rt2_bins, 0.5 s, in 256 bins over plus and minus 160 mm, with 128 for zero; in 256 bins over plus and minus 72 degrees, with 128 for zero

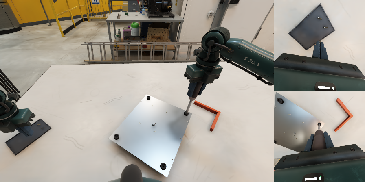R 488 -248 185, 0 0 -100, 19 -98 0, 30. L 411 429 56, 4 0 -100, 11 -99 1, 2. Base. Camera 114 -3 521, 76 -3 -65, -3 -100 0

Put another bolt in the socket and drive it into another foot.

0 119 144 151 131 128 128 252 103 83 141 128 106 74 255 128 128 128
